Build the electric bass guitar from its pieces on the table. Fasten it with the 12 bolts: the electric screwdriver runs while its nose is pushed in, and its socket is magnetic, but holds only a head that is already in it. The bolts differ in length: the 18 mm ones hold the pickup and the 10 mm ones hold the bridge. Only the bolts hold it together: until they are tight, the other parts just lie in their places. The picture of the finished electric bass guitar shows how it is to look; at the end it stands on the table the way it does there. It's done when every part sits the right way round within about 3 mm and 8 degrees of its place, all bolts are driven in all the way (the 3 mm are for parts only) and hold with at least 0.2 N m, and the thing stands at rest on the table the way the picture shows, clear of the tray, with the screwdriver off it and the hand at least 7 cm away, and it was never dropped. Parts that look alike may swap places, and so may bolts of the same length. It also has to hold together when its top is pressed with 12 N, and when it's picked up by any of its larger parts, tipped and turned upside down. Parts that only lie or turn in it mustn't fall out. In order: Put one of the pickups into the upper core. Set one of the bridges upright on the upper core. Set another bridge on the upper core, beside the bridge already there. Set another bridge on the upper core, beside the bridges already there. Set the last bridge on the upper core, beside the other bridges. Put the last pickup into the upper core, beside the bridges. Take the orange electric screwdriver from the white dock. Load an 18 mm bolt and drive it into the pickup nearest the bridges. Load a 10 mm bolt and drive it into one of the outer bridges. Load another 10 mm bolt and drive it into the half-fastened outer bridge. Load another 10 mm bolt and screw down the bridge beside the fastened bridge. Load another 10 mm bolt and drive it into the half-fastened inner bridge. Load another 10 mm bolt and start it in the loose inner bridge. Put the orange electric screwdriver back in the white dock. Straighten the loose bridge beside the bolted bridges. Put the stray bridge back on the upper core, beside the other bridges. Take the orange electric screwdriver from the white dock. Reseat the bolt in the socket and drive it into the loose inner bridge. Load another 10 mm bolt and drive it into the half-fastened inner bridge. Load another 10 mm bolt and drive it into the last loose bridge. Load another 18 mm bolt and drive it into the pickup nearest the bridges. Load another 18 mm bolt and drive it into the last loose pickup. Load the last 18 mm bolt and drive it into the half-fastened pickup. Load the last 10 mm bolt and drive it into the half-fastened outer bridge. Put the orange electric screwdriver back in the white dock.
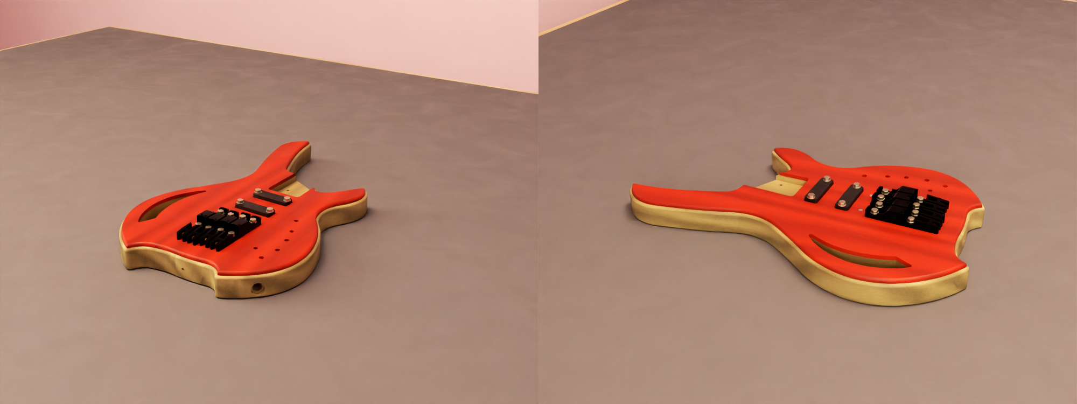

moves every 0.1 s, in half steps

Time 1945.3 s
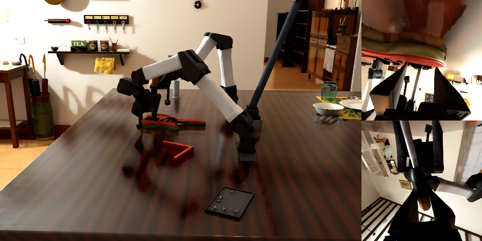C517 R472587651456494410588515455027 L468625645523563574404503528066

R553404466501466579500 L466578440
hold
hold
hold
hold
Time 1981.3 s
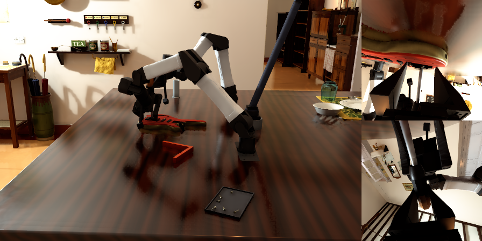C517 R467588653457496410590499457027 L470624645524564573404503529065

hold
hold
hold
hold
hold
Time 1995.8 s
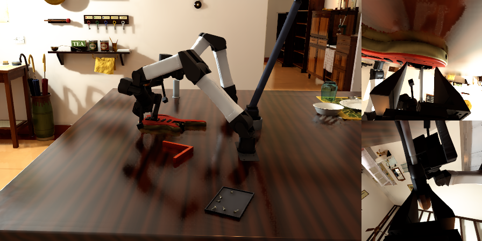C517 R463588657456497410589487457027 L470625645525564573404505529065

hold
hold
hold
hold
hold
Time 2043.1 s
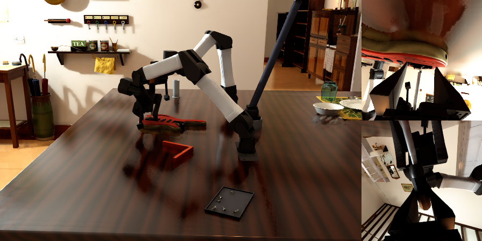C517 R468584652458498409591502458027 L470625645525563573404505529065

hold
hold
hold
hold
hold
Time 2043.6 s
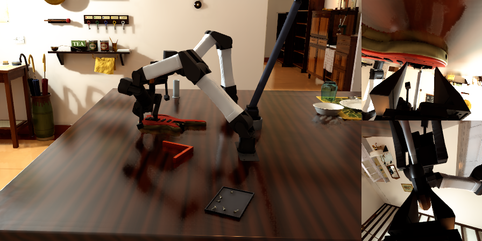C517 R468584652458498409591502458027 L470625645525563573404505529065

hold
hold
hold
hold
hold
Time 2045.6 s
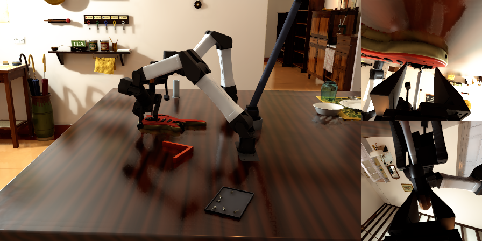C517 R468584652458498409591502458027 L470625645525563573404505529065

hold
hold
hold
hold
hold
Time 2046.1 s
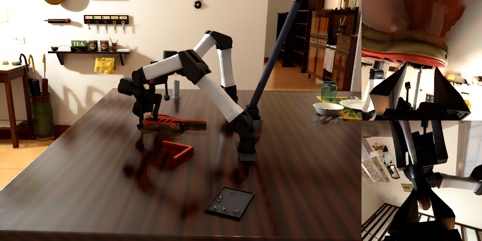C517 R468584652458498409591502458027 L470625645525563573404505529065

hold
hold
hold
hold
hold
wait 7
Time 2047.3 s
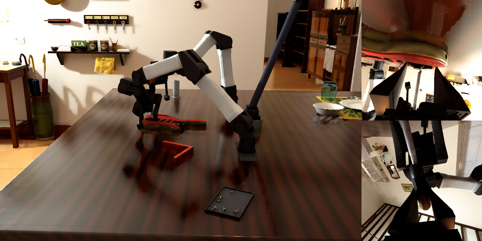C517 R468584652458498409591502458027 L470625645525563573404505529065

hold
hold
hold
hold
hold
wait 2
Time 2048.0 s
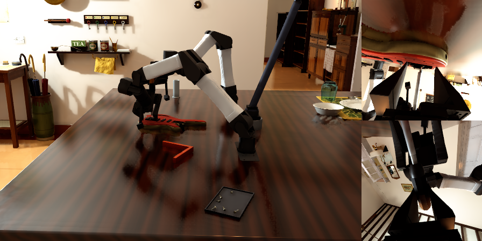C517 R468584652458498409591502458027 L470625645525563573404505529065

hold
hold
hold
hold
hold
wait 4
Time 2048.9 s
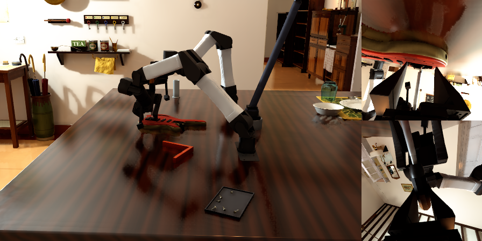C517 R468584652458498409591502458027 L470625645525563573404505529065

hold
hold
hold
hold
hold
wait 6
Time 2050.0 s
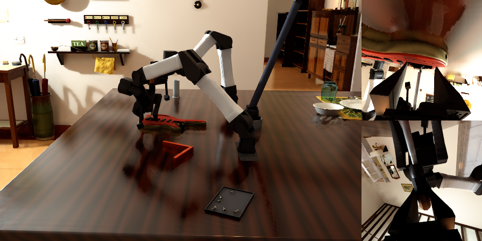C517 R468584652458498409591502458027 L470625645525563573404505529065

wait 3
R497482501
R497478501
R497472501
R496466502500506507500
R492460504499510504500
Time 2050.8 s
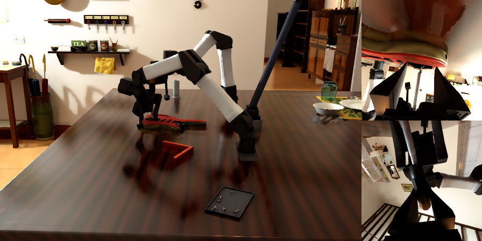C517 R468583652458498409591502458027 L470625645525563573404505529065

R484456509499522504500
R478458514499534504500
R477460518499548504500
R477464523499558504500
R480466525499564504500
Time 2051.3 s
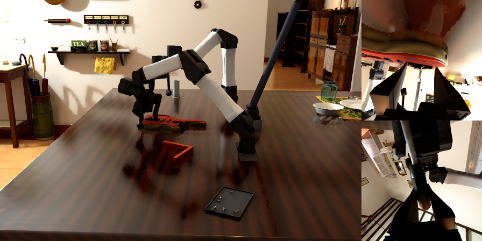C517 R468577653444498417583502444027 L470625645525563573404505529065

R481468528498566503500
R485466526497562505500
R490466525497556505500
R496466517498544506500
R499468509497530508500
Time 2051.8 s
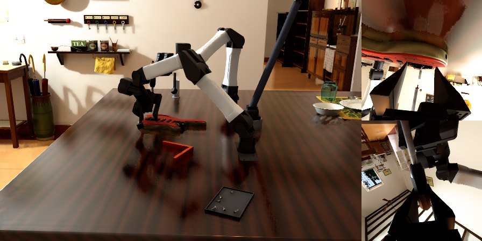C517 R468573654423498437563501423027 L470625645525563573404505529065

R498474506
hold
hold
hold
hold
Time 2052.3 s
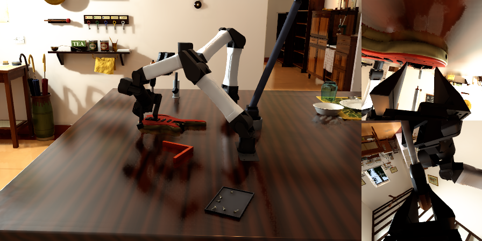C517 R468573654418498442558501418027 L470625645525563573404505529065

hold
hold
hold
hold
hold
hold
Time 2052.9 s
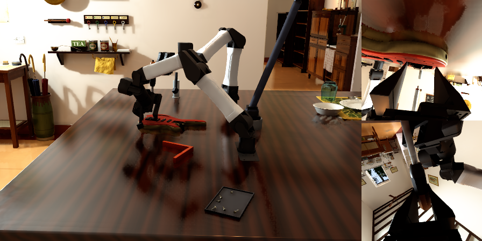C517 R468573654418498443557501418027 L470625645525563573404505529065

hold
hold
hold
hold
hold
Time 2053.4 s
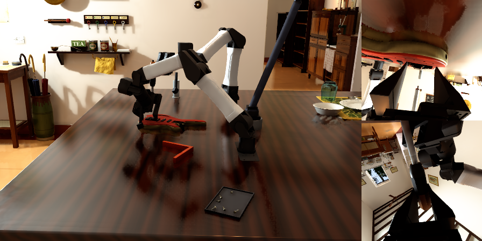C517 R468573654418498443557501418027 L470625645525563573404505529065

hold
hold
hold
hold
hold
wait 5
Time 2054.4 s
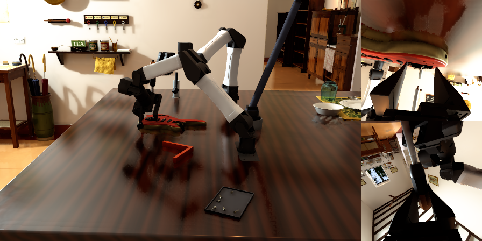C517 R468573654418498443557501418027 L470625645525563573404505529065

hold
hold
hold
hold
hold
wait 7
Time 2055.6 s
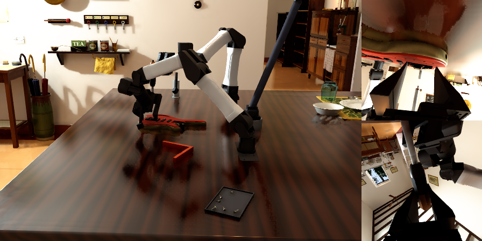C517 R468573654418498443557501418027 L470625645525563573404505529065

hold
hold
hold
hold
hold
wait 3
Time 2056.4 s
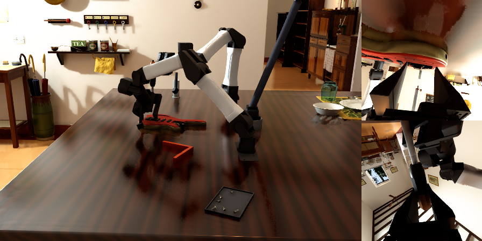C517 R468573654418498443557501418027 L470625645525563573404505529065

hold
hold
hold
hold
hold
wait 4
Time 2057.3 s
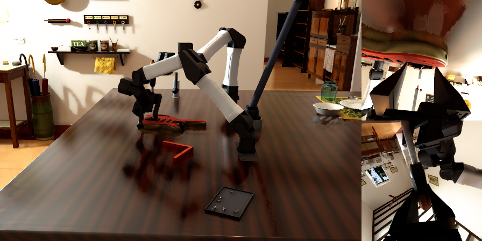C517 R468573654418498443557501418027 L470625645525563573404505529065

hold
hold
hold
hold
hold
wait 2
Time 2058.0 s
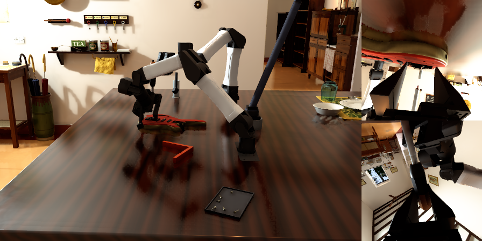C517 R468573654418498443557501418027 L470625645525563573404505529065

hold
hold
hold
hold
hold
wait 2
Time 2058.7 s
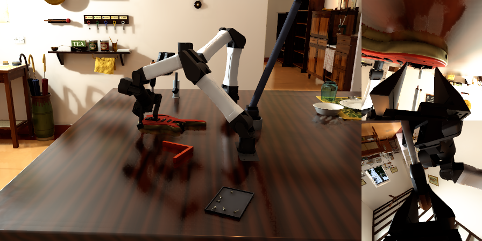C517 R468573654418498443557501418027 L470625645525563573404505529065

hold
hold
hold
hold
hold
hold
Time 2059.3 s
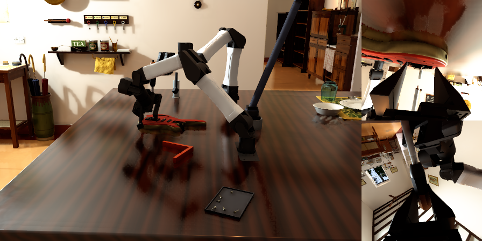C517 R468573654418498443557501418027 L470625645525563573404505529065

hold
hold
hold
hold
hold
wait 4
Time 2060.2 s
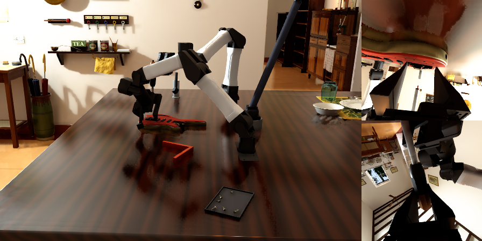C517 R468573654418498443557501418027 L470625645525563573404505529065

hold
hold
hold
hold
hold
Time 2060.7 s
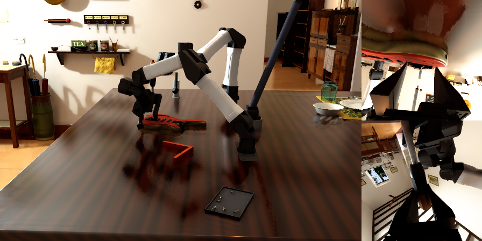C517 R468573654418498443557501418027 L470625645525563573404505529065

hold
hold
hold
hold
hold
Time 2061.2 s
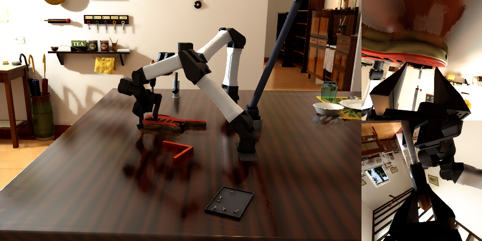C517 R468573654418498443557501418027 L470625645525563573404505529065

hold
hold
hold
hold
hold
hold
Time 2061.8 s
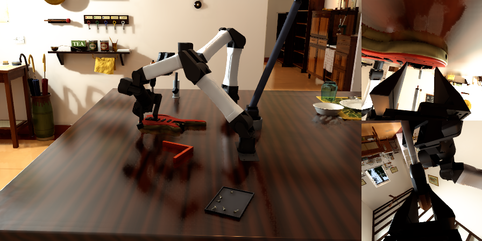C517 R468573654418498443557501418027 L470625645525563573404505529065

hold
hold
hold
hold
hold
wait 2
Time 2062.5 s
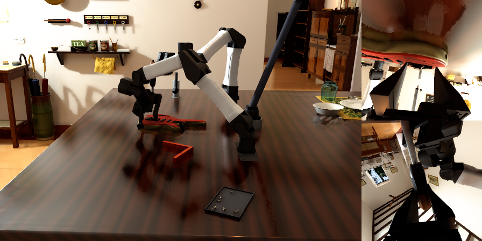C517 R468573654418498443557501418027 L470625645525563573404505529065

hold
hold
hold
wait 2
R498474503
R498466503 L512564445460502499500
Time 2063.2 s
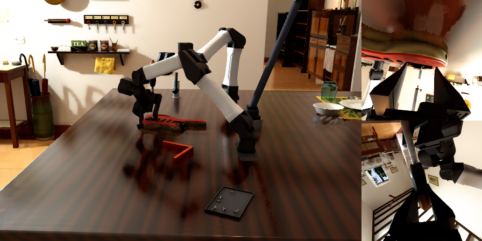C517 R468573654418498443557501418027 L470625645525563573404505529065

R499458509497502508500 L510560446462502498500
R496448527498508506500 L509550452466502500500
R496446551499516504500 L507540459470502501500
R496452587501526503500 L507530466474502502500
R497462617501536503500 L507520473479502502500
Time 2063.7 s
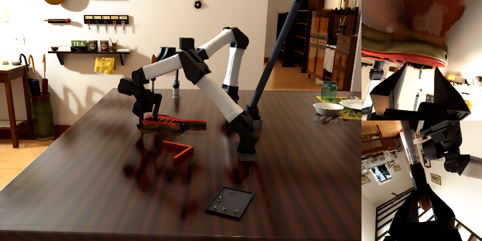C517 R468566662414498449551502414027 L470624646525563573404504529066

R499470635502542504500 L506510477483502503500
R503480643503544502500 L506500480486502503500
R508480647503544502500 L505490482489502502500
R511476649503544502500 L506480485493502503500
R513474650502542504500 L509468487
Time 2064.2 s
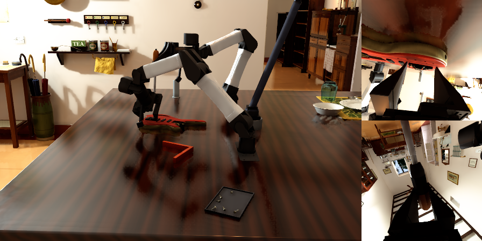C517 R469563689404499473527503404027 L470623644524566571405503530066

R514476648503542502500 L510458490495502504506
R516478650503540502500 L506462487484510516500
R518476646503540502500 L508472481470522530500
R522476644502538504500 L508488481451536549500
R524476638502536504500 L508498481438550564500
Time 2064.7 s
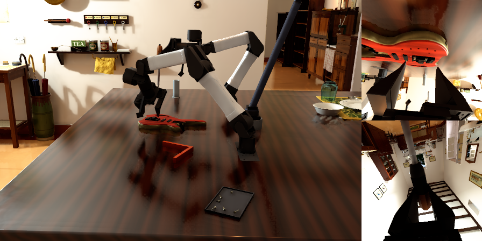C517 R472560718400499501499504400027 L471617644521576561408494539072

R528474639502536504500 L511504484430560576500
R529474637504536505500 L513502482426566582500
R531474638504536505500 L513498482425568587500
R529474637504536505500 L506488487429570589500
R530470640504538505500 L503478495430570590500
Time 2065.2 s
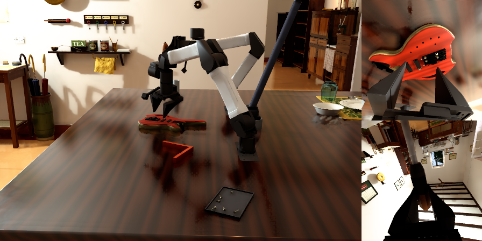C517 R479559746404501528473505404027 L480618645499598521438483576072

R530468640505538506500 L504470501433570590500
R535466643507540505500 L509466504436568585500
R541464645507540505500 L515466506442562577500
R546458648507542507500 L517472504455550561500
R550454649509544508500 L519480504468536543500
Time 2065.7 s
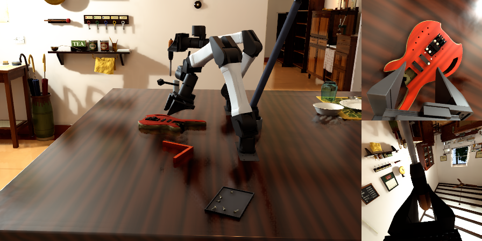C517 R487557774416502553447506416027 L488616645463593495478497597072

R550456639510542510500 L509484501481522528500
R547460622512538511500
R536472596510530510500 L493488503
R524484568510520510500
R511488540510512510500
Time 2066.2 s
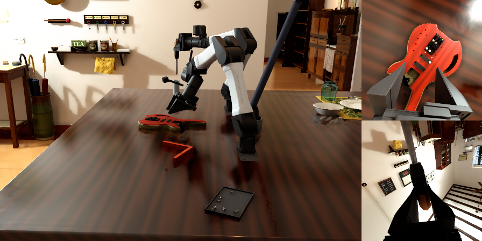C517 R494558794428503570430506428027 L489615645455589492484501599072

R502486521 L494492501499502504500
R499480512
L496494502
hold
hold
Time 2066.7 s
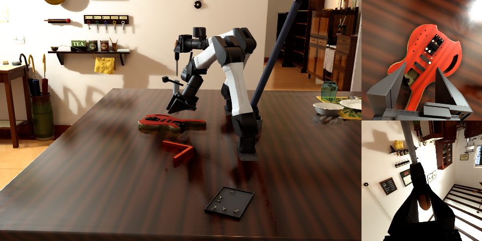C517 R495560795429503571430506429027 L489615645455589492484501599072

hold
hold
hold
hold
hold
hold
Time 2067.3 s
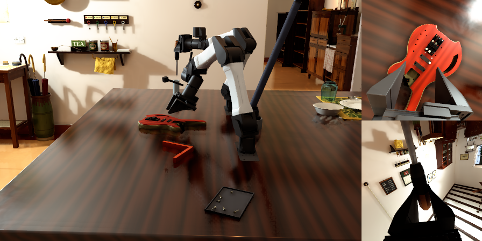C517 R495560795429502571429506429027 L489615645455589492484501599072

hold
hold
hold
hold
hold
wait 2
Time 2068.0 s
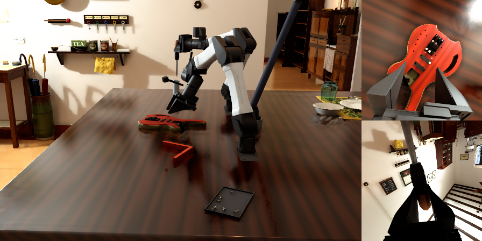C517 R495560795429502571429506429027 L489615645455589492484501599072

hold
hold
hold
hold
hold
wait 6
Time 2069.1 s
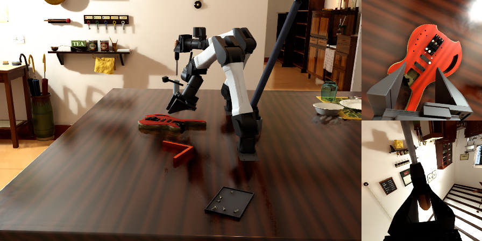C517 R495560795429502571429506429027 L489615645455589492484501599072

hold
hold
hold
hold
hold
